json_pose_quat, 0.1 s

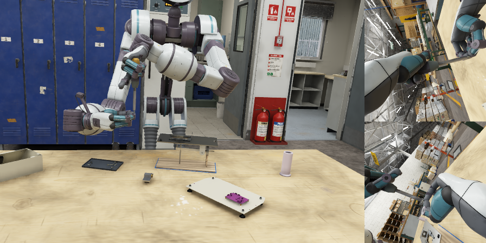R 743 -240 247, -16 98 14, 98 17 -6, 0, tips 24 51 133, 28 65 135, 9 55 81. L 795 -206 397, 77 49 -40, -55 83 -5, 0, tips 85 -118 98, 31 -41 86, 8 -44 69. Base. Camera 1966 -312 532, -95 20 -24, 19 98 6
{"right": {"position": [0.743, -0.240, 0.247], "rotation": [0.590, -0.440, -0.487, -0.470], "gripper": 0.000, "thumb": [0.024, 0.051, 0.133], "index": [0.028, 0.065, 0.135], "middle": [0.009, 0.055, 0.081]}, "left": {"position": [0.795, -0.206, 0.397], "rotation": [0.528, -0.256, 0.798, 0.137], "gripper": 0.000, "thumb": [0.085, -0.118, 0.098], "index": [0.031, -0.041, 0.086], "middle": [0.008, -0.044, 0.069]}, "base": [0.000, 0.000, 0.000]}

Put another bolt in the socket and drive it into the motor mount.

{"right": {"position": [0.743, -0.240, 0.250], "rotation": [0.590, -0.441, -0.487, -0.469], "thumb": [0.025, 0.059, 0.128], "index": [0.029, 0.059, 0.132], "middle": [0.009, 0.056, 0.079]}, "left": {"position": [0.794, -0.206, 0.398], "rotation": [0.526, -0.256, 0.799, 0.136], "thumb": [0.083, -0.118, 0.098], "index": [0.031, -0.041, 0.080], "middle": [0.007, -0.049, 0.068]}}
